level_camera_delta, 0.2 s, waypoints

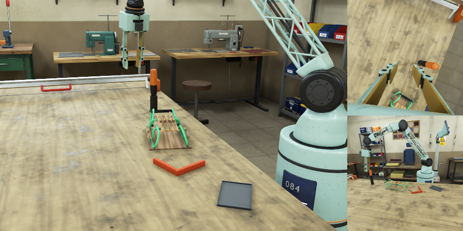R -198 276 1735, -9 99 14, 85 0 53, 55. Base. Camera 547, 0 30 95, 100 -1 0

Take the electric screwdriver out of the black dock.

R580500510500499499500 B500500500
